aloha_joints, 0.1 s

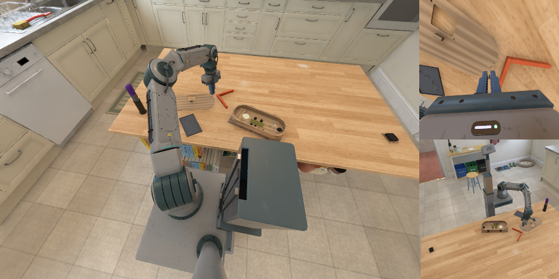R joints 64 66 -58 63 44 80 106, 43 -633 76, -11 12 -99, -63 -78 -2, 6. Torso joints 431. Base. Head -80 58. Camera -64 81 668, 9 -52 -85, -99 -17 0
[1.114, 1.145, -1.015, 1.101, 0.770, 1.389, 1.844, 0.05, 0.431, 0.000, 0.000, 0.000, -1.397, 1.014]

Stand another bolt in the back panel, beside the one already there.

[1.170, 1.233, -1.019, 0.947, 0.755, 1.465, 1.961, 0.00, 0.431, 0.000, 0.000, 0.000, -1.395, 1.014]
